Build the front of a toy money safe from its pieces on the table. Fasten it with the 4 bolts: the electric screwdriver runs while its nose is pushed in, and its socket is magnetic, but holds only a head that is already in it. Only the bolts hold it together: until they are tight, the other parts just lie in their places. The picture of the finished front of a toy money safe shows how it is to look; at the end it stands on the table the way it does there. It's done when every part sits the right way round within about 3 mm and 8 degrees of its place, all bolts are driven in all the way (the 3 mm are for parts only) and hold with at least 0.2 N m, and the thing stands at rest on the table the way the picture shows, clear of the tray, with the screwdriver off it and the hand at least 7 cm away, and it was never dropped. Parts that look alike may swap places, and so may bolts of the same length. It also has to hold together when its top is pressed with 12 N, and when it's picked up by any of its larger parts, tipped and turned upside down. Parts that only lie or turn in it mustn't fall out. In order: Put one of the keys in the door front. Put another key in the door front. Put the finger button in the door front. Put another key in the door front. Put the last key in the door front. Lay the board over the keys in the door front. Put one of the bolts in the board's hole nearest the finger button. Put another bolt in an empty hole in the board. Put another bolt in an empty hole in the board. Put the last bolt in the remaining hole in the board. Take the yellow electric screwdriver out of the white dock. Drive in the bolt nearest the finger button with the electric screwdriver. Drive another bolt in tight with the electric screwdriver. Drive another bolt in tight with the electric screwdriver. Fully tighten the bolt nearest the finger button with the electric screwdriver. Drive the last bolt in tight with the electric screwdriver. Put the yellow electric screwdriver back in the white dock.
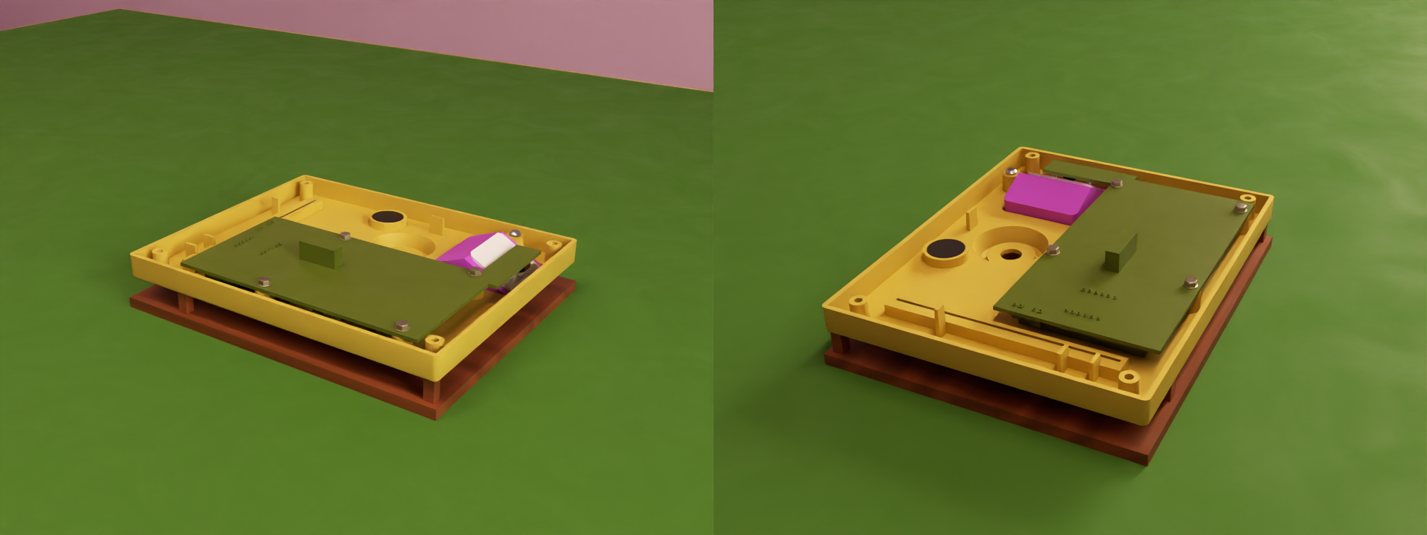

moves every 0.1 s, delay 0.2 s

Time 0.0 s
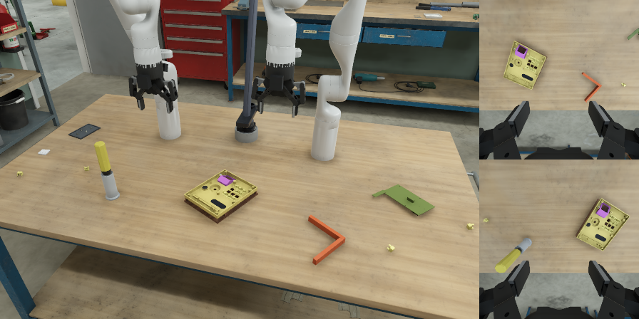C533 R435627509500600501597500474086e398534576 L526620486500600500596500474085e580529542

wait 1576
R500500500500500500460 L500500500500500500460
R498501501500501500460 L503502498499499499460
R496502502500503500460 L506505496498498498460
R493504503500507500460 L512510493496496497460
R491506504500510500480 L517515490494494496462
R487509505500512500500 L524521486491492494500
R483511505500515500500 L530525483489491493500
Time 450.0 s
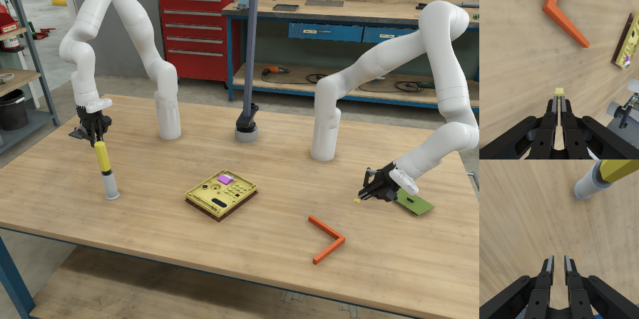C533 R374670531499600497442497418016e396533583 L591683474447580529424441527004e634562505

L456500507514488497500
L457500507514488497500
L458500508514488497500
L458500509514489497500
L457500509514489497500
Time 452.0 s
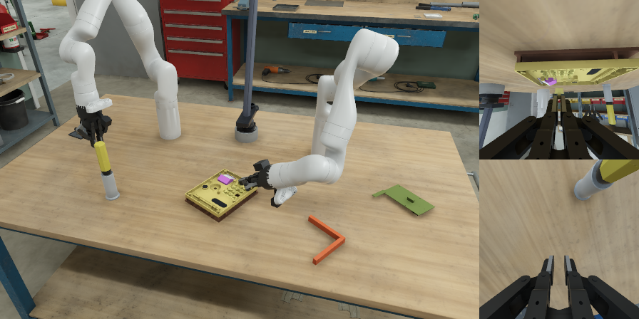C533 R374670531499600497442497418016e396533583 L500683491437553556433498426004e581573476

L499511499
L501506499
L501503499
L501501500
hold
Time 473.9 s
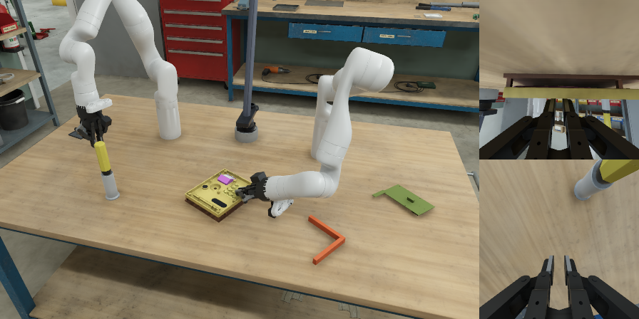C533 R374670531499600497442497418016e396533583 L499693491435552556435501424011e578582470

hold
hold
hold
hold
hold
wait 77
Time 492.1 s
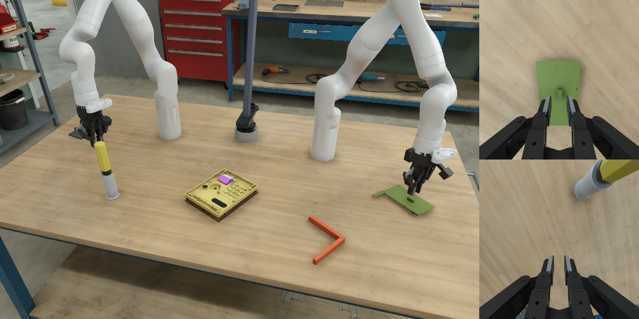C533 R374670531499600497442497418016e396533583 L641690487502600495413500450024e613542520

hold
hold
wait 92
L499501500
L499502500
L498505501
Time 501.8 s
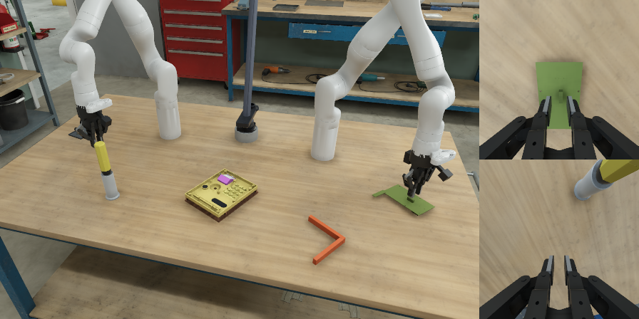C533 R374670531499600497442497418016e396533583 L641691487503600495413500450024e614542520

L498508501
L498511501
L499512500
L500510500
L500506500
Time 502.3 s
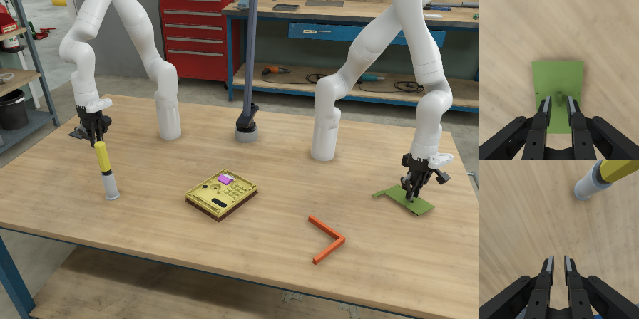C533 R374670531499600497442497418016e396533583 L640695487503600495413500450024e615544517

L500502500500500500476
hold
hold
hold
hold
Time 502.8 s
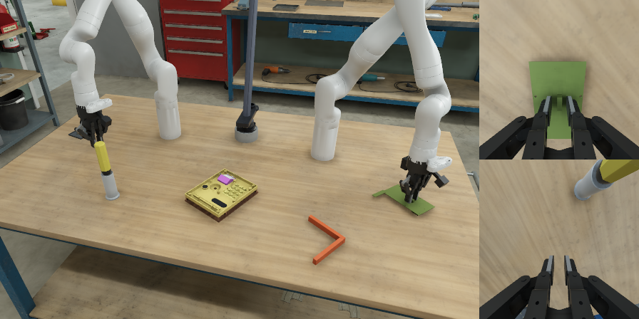C533 R374670531499600497442497418016e396533583 L640698488503600495413500450023e617545515

hold
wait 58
L500499500
L500496500
L498492500
L494487500500501500500
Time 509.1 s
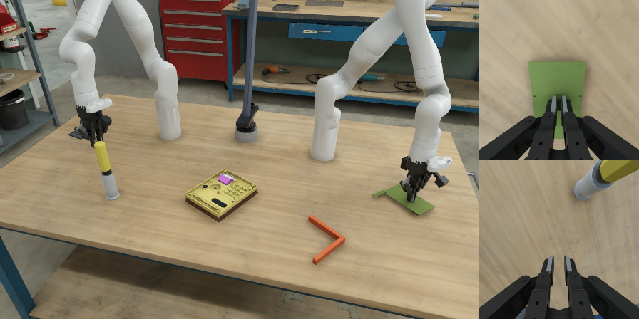C533 R374670531499600497442497418016e396533583 L640697488503600495413500450006e617545515

L488483501500503500500
L480479501500505500500
L470480502501507501500
L460484500501509500500
L454489500500511500500
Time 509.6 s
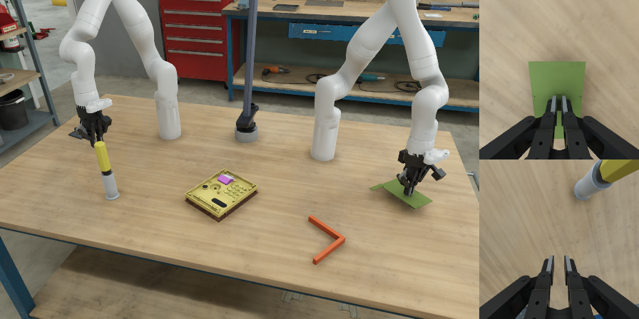C533 R374670531499600497442497418016e396533583 L635690488503600495411500453006e610540521

L450494502500512500500
L450498504501512500500
L448500503501512500500
L448500502500512500500
L448500500500512501500
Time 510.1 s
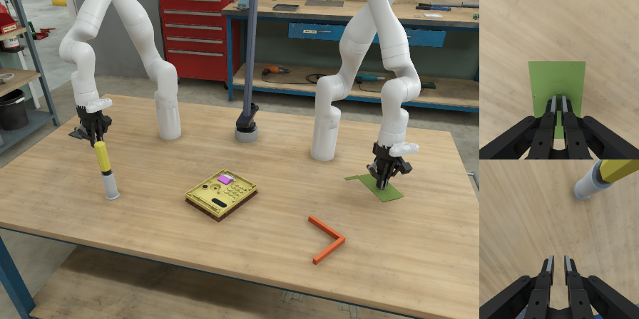C533 R374670531499600497442497418016e396533583 L611685489502600495404501472006e596535526

L449501500500512501500
L449499501500513501500
L449498501500513500500
L448499501500512500500
L446499501500512500500
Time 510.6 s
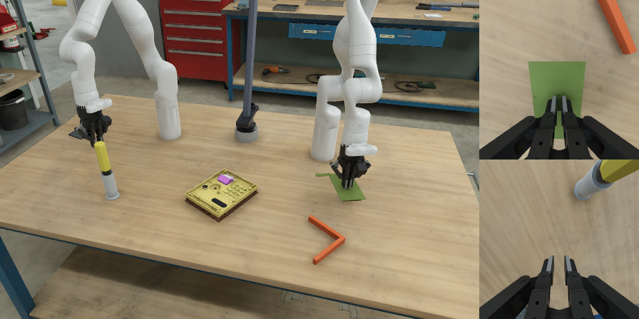C533 R374670531499600497442497418016e396533583 L583685490501600495400500494006e583534527

L446498500501513501500
L447497499501513501500
L447496500500512500500
L447495502500512500500
L449495503500512500500
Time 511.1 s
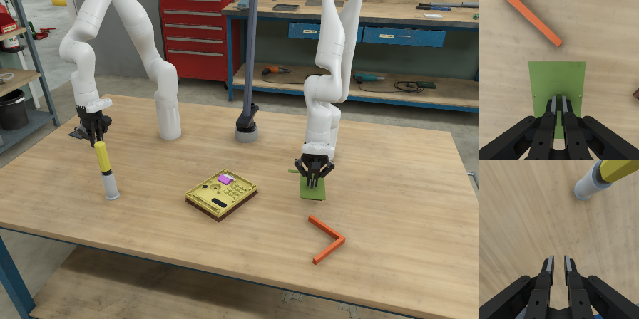C533 R374670531499600497442497418016e396533583 L555684490500600496402500518006e570534527

L449496502500512501500
L448497501500513501500
L448496500500513500500
L448496499500512500500
L448496500500512500500
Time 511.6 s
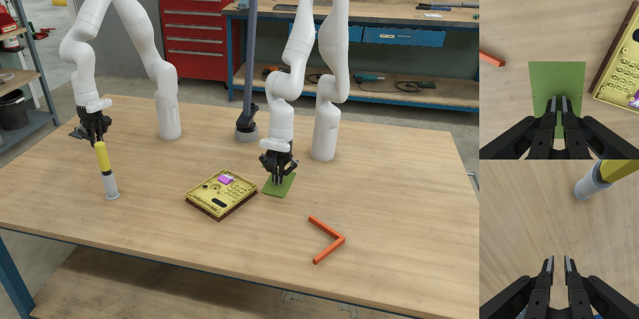C533 R374670531499600497442497418016e396533583 L527682491498600496408500540006e558536526

L449497501500512500500
L451499502500511501500
L459503501500510501500
L468508500500508500500e482513489
L476512500500506500500
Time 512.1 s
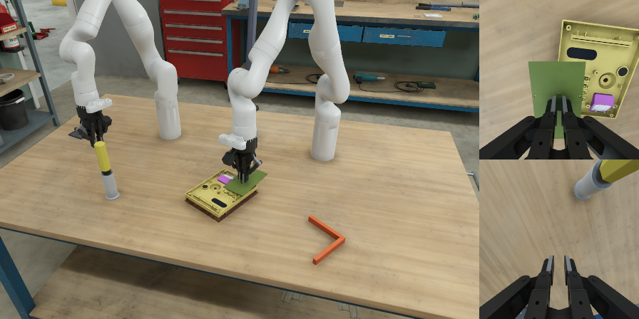C533 R374670531499600497442497418016e396533583 L499680492498600496419500559006e545542523

L483515501
L491515501499502501500
L498513500
L501509499
L500504500
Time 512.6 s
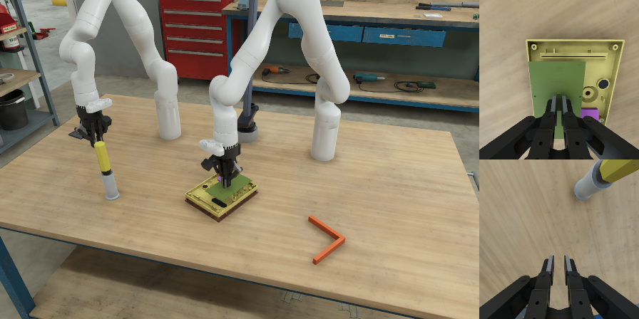C533 R374670531499600497442497418016e396533583 L487686493498600496425501566006e536548519

hold
L500500500
hold
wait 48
L500500500501500500500
L501500499501500499500
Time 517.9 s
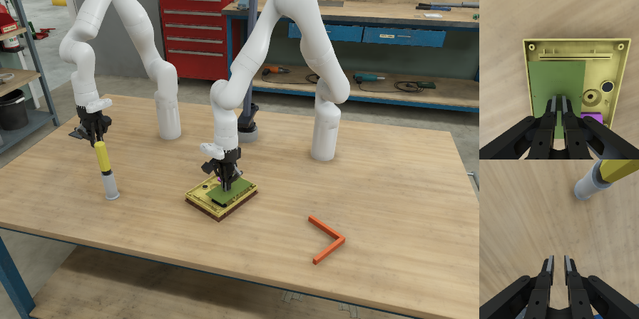C533 R374670531499600497442497418016e396533583 L487689493497600496425500567006e535549518

L502501499501499499500
L502504499501499499500
L502506499501500499500
L501507499501500499500
L500506500
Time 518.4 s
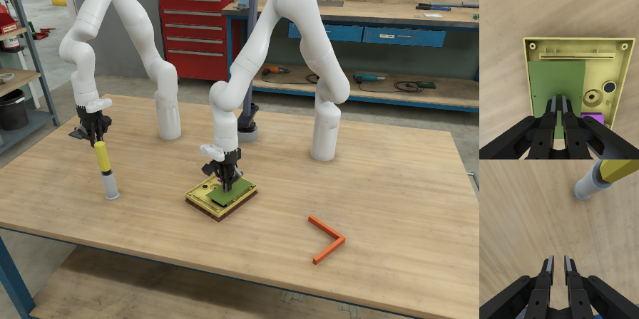C533 R374670531499600497442497418016e396533583 L488690492498600498425500566006e535550517

L500505500
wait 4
L500500500
hold
hold
hold
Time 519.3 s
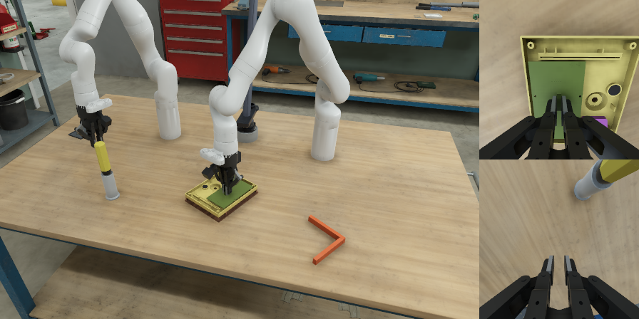C533 R374670531499600497442497418016e396533583 L488692492499600498425500566006e534552515

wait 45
L500500500500500500514
L500500500500500500512
hold
hold
hold
hold
hold
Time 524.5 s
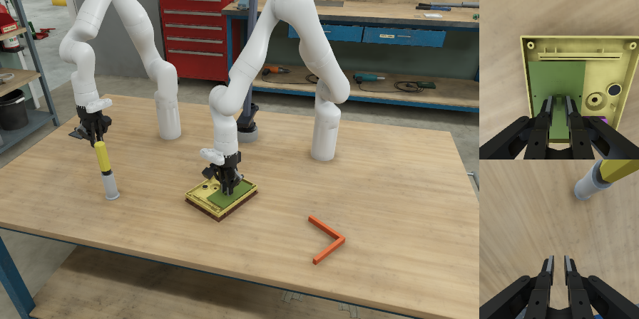C533 R374670531499600497442497418016e396533583 L488692492499600498425500566018e534552515

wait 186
R500500501500500500496
R498501504 L500497500
R495502508 L500493500
R490504515 L502488500
R487506523 L506485500
R483508531 L514481498
R480509536 L522479495
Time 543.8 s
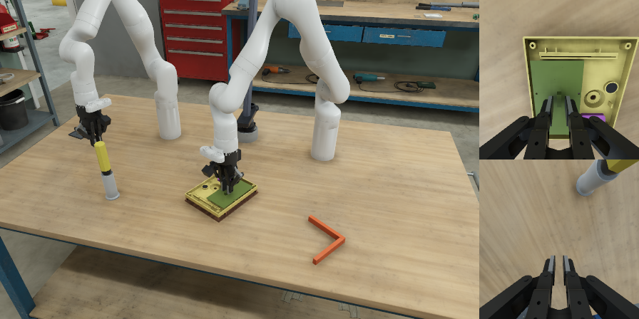C533 R371671534499600497442497418012e396533585 L488689492499600498425500566018e535550516

R478511540 L532481493
R478512542 L541485494
R477512542 L547488493
R477512541 L548489493
R477512541 L549490494
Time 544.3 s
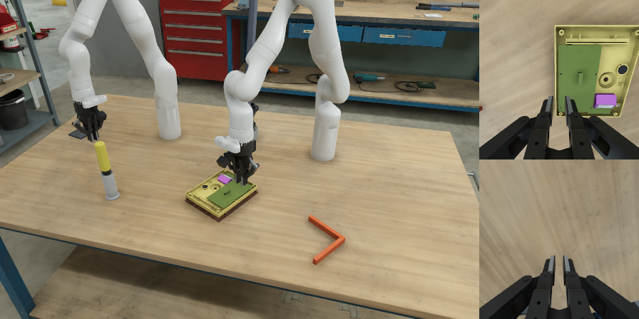C533 R361676554499600497442497418012e392533592 L502680490499600498425501566018e548542520

R476512542 L550491495
R475512543500499500500 L551491493
R475511544 L551490492
R475508544 L549489492
R476506543 L546490494
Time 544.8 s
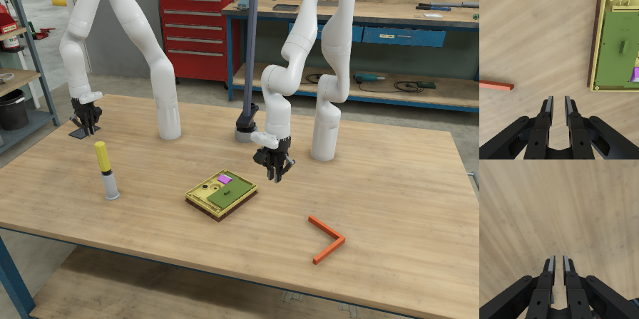C533 R349683576500600496443497418012e382535601 L529674486499600498425500566018e566535525

R476507542 L539493495
R477511541 L531495496
R480516537 L521497497
R484519530 L513498498
R489518521 L506499499
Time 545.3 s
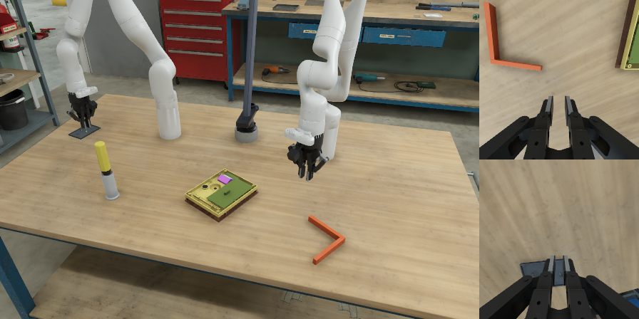C533 R336687599500600496443497418012e374539614 L551670482499600498425500566018e577532531

R492514514
R495511507
R497508503
R498504500
hold
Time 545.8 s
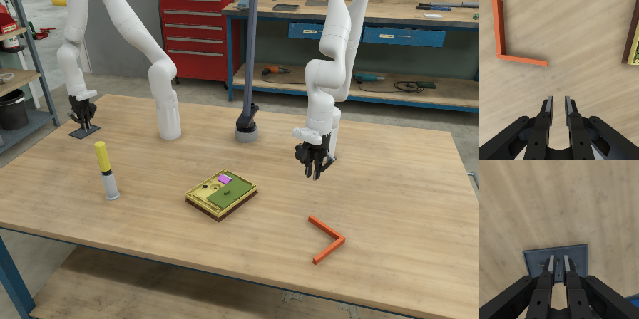C533 R330696609500600496443497418012e365545621 L555669482499600498425501566018e578532532

hold
R501500500
hold
hold
hold
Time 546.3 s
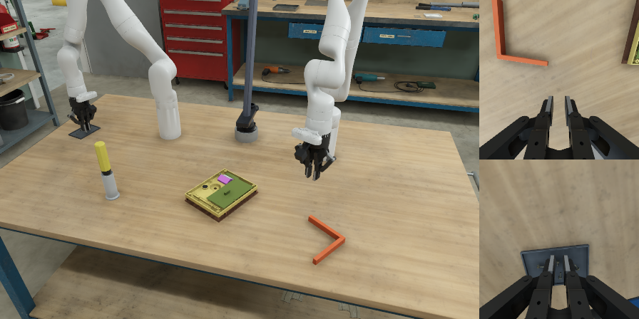C533 R330697609499600496443497418012e364546621 L555669482499600498425501566018e578532532

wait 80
R500501501
R499503501500501500500
R500506501500502500500
R499508500
R500506500
R500503500500500500488
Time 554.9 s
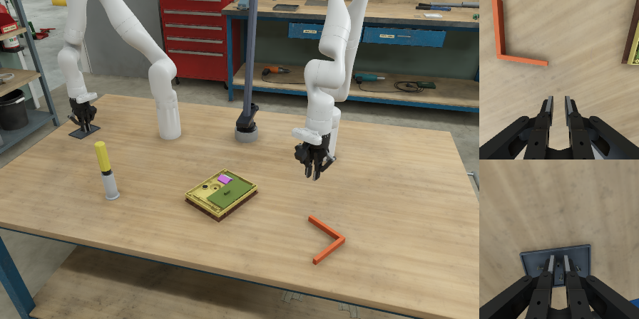C533 R330699610499600496442497419012e363547621 L555669482499600498425501566018e578532532

hold
R500501500
hold
hold
hold
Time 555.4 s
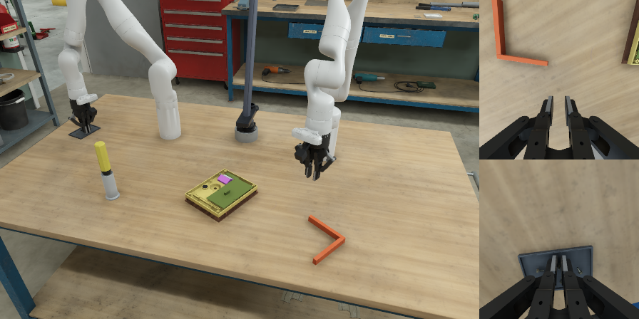C533 R329700610499600496442497419006e361548621 L555669482499600498425501566018e578532532

hold
hold
hold
Re500501506
hold
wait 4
